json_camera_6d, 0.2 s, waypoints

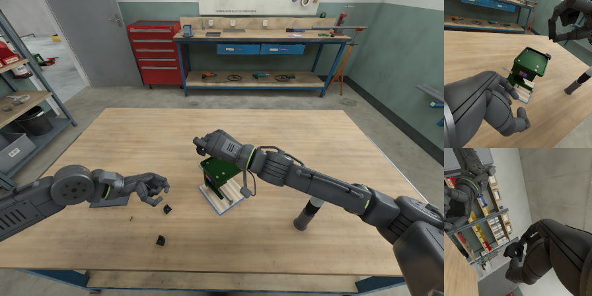R -57 -1 481, -65 -5 76, -63 -53 -57, 14, tips 14 21 90, 14 57 91, 5 37 54, -8 36 48, -18 35 44. L -155 134 477, 72 65 22, -20 50 -84, 9, tips 15 -24 90, 14 -55 92, 6 -36 62, -8 -34 56, -18 -33 50. Base. Camera 670, 0 -72 -69
{"right": {"position": [-0.057, -0.001, 0.481], "rotation": [-0.424, 0.850, -0.314, -0.629, -0.526, -0.573], "gripper": 0.014, "thumb": [0.014, 0.021, 0.090], "index": [0.014, 0.057, 0.091], "middle": [0.005, 0.037, 0.054], "ring": [-0.008, 0.036, 0.048], "little": [-0.018, 0.035, 0.044]}, "left": {"position": [-0.155, 0.134, 0.477], "rotation": [0.660, -0.567, -0.494, -0.201, 0.500, -0.842], "gripper": 0.009, "thumb": [0.015, -0.024, 0.090], "index": [0.014, -0.055, 0.092], "middle": [0.006, -0.036, 0.062], "ring": [-0.008, -0.034, 0.056], "little": [-0.018, -0.033, 0.050]}, "base": [0.000, 0.000, 0.000]}

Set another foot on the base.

{"right": {"position": [-0.059, 0.003, 0.501], "rotation": [-0.475, 0.800, -0.366, -0.697, -0.596, -0.399], "gripper": 0.000, "thumb": [0.014, 0.024, 0.089], "index": [0.015, 0.053, 0.089], "middle": [0.005, 0.037, 0.054], "ring": [-0.008, 0.035, 0.049], "little": [-0.018, 0.034, 0.044]}, "left": {"position": [-0.172, 0.169, 0.505], "rotation": [0.791, -0.437, -0.428, -0.183, 0.498, -0.847], "gripper": 0.009, "thumb": [0.015, -0.024, 0.090], "index": [0.014, -0.055, 0.092], "middle": [0.006, -0.036, 0.062], "ring": [-0.008, -0.034, 0.056], "little": [-0.017, -0.033, 0.050]}, "base": [0.000, 0.000, 0.000]}
